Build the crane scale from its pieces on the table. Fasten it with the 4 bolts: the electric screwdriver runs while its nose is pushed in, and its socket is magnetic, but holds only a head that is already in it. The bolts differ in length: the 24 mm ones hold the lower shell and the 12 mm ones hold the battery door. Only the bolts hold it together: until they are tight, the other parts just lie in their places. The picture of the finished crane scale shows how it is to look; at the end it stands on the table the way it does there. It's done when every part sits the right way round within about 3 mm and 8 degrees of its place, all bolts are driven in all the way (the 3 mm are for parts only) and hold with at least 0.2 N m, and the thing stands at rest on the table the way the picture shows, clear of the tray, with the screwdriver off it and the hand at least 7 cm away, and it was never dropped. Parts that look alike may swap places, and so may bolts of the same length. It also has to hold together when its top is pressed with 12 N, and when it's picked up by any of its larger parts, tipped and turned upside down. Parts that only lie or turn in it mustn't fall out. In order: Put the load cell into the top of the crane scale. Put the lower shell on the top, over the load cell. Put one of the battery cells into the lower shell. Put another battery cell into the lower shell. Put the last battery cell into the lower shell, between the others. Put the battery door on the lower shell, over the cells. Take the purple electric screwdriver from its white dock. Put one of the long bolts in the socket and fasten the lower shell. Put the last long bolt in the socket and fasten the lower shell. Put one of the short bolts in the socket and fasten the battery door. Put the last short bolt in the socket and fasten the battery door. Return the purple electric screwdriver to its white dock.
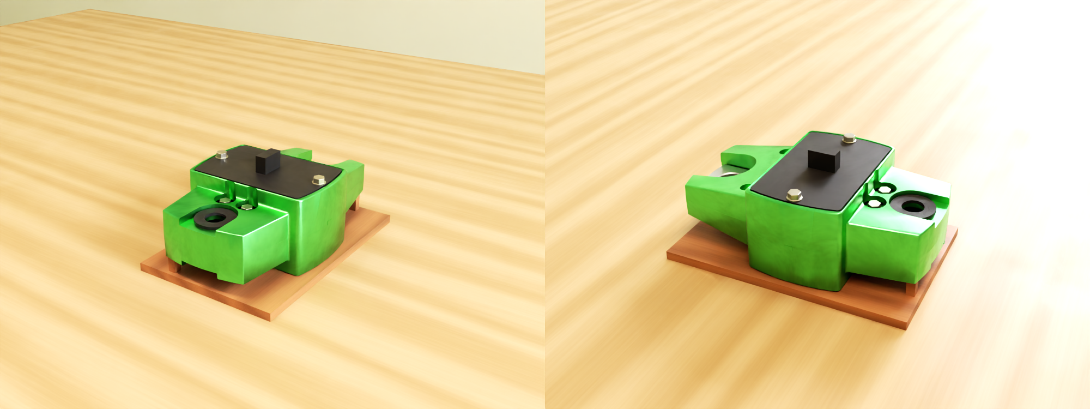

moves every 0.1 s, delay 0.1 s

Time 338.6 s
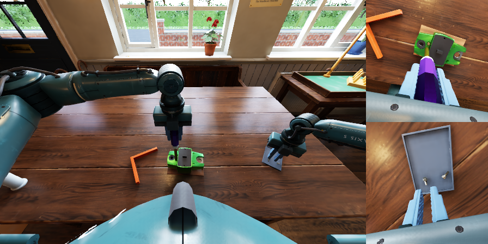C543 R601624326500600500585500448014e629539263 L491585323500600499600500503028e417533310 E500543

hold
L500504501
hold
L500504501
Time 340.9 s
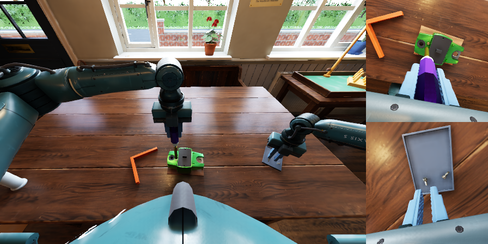C543 R601624326500600500585500448014e629539263 L491581323501600500600499503028e417531309 E500543

L501483499
L500488500
L500493500
L500496500
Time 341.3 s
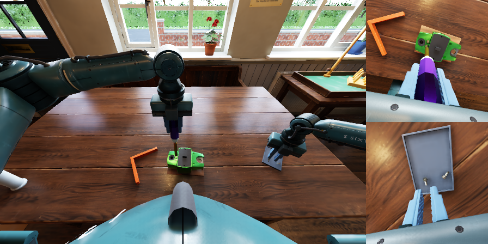C543 R601625326500600500585500448014e629539263 L491575323500600500600500503028e418528309 E500543

hold
hold
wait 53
R500500500500500500496
R500502500
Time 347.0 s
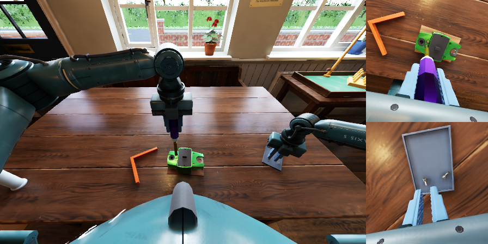C543 R601625326500600500585500448014e629539263 L491575323501600500600499503028e418528309 E500543

R500504500500501500500
R500506500
R500506500500501500500
R500506500500501500500
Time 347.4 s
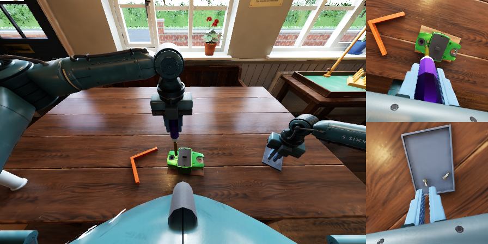C543 R601626326500600500585500447010e629539264 L491575323501600500600499503028e418528309 E500543

R500506500500501500500
R501507501500501500500
R501506501500501500500
R500505500500501500500
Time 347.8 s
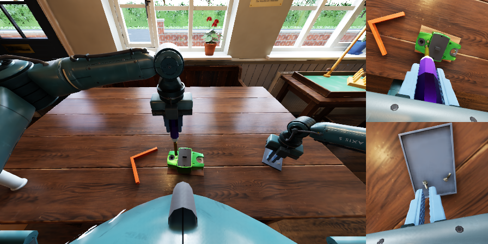C543 R601629326500600500584500446010e628540265 L491575323501600500600499503028e418528309 E500543

R499505500
R499505500
R500504500
R500504500
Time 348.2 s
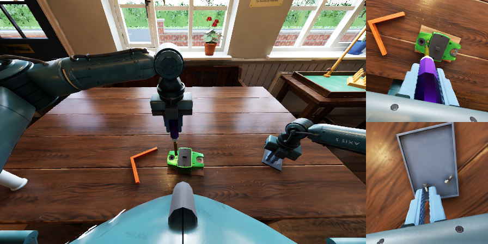C543 R601631326500600500584500445010e628541266 L491575323501600500600499503028e418528309 E500543

R500504500
R500504500
R501504500
hold
